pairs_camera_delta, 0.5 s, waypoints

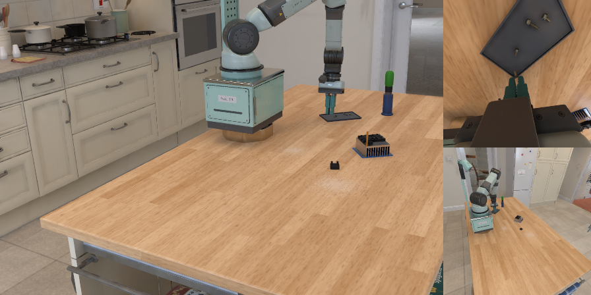R 440 -148 2119, -3 98 19, 90 11 -42, 6. Camera 642, -4 -94 -34

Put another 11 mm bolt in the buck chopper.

position x=+17 y=-35 z=-88 rotation rx=-16.3 ry=-8.5 rz=+3.5 grip=-6
